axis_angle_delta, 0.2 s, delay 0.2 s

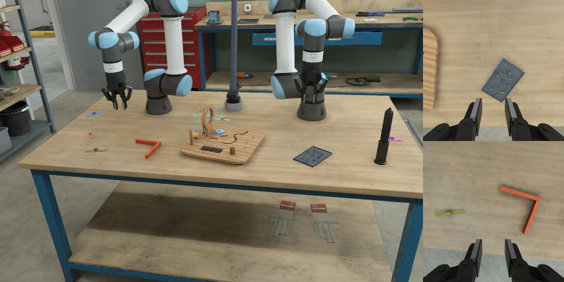R 534 -407 225, 0 0 -100, -12 99 0, 30. L 448 385 250, -1 -1 -100, 2 100 -1, 31. Camera 1915 318 796, -87 -21 -46, -21 98 -5

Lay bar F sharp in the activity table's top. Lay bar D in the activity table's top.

right position: 1.3 -6.9 -6.8; rotation: -0.04 -0.10 0.99 2.8
left position: -3.4 8.4 -3.6; rotation: 0.81 -0.09 -0.57 0.7
